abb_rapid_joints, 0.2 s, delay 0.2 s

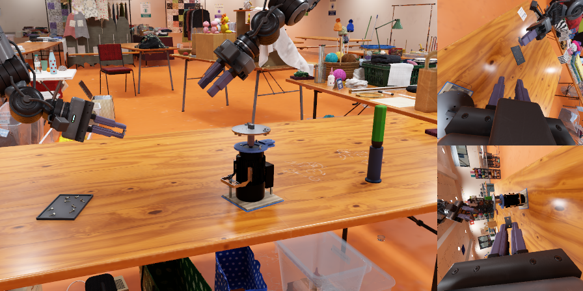R joints 12 64 -92 86 18 43 -71, 217 -253 982, 28 89 -35, 5 -38 -92, 11. L joints 56 36 -106 108 -29 -1 79, 263 -30 1071, -23 -70 -68, -84 -21 49, 25. Torso joints 720. Base. Camera 1160 -602 1236, -79 53 -29, 56 83 -1
T_ROB_R: MoveAbsJ [11.9,64.4,-91.7,85.5,17.9,43.4,-70.6], vmax, fine, tool0;
T_ROB_R: g_MoveTo 11.2;
T_ROB_L: MoveAbsJ [55.9,35.8,-105.9,107.5,-28.6,-0.7,79.4], vmax, fine, tool0;
T_ROB_L: g_MoveTo 25.2;
Set_torso [719.7];
Set_base [0.0,0.0,0.0];

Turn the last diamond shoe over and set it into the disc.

T_ROB_R: MoveAbsJ [5.6,59.9,-86.9,84.2,27.9,56.5,-68.1], vmax, fine, tool0;
T_ROB_R: g_MoveTo 0.0;
T_ROB_L: MoveAbsJ [51.1,35.9,-103.0,104.6,-23.6,8.2,88.6], vmax, fine, tool0;
Set_base [0.1,-0.2,0.0];
